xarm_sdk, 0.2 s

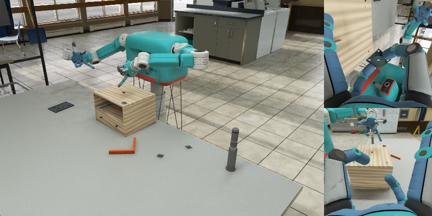R 445 -216 1096, 0 100 0, 71 0 -71, 40, tips 0 -27 111, 90 0 114, 0 27 111, -96 0 109. L 403 127 1076, 1 -85 -52, 71 -36 60, 23, tips 0 19 111, 86 0 116, 0 -18 110, -85 0 116. Base. Camera 1349 1373 1588, -64 -63 -43, -70 71 0
right.set_servo_cartesian([445.0, -216.1, 1096.3, -89.8, -45.0, -0.1])
right.set_gripper_position(268)
right.move_thumb(0.0, -26.7, 111.2)
right.move_index(90.4, 0.0, 113.5)
right.move_middle(0.0, 26.5, 111.3)
right.move_ring(-95.9, 0.0, 108.9)
left.set_servo_cartesian([402.5, 126.6, 1076.3, 131.3, 37.3, 28.5])
left.set_gripper_position(158)
left.move_thumb(0.0, 19.0, 111.2)
left.move_index(85.7, 0.0, 116.0)
left.move_middle(0.0, -17.9, 110.1)
left.move_ring(-85.5, 0.0, 116.4)
base.move(0.0, 0.0, 0.0)

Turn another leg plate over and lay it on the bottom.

right.set_servo_cartesian([445.1, -215.9, 1096.2, -89.8, -45.0, -0.1])
right.set_gripper_position(267)
right.move_thumb(0.0, -26.8, 111.0)
right.move_index(94.2, 0.0, 109.9)
right.move_middle(0.0, 26.3, 111.3)
right.move_ring(-96.1, 0.0, 108.6)
left.set_servo_cartesian([397.5, 132.8, 1074.0, 136.2, 35.1, 31.4])
left.set_gripper_position(133)
left.move_thumb(0.0, 16.9, 109.6)
left.move_index(85.1, 0.0, 116.7)
left.move_middle(0.0, -15.9, 109.2)
left.move_ring(-85.3, 0.0, 116.4)
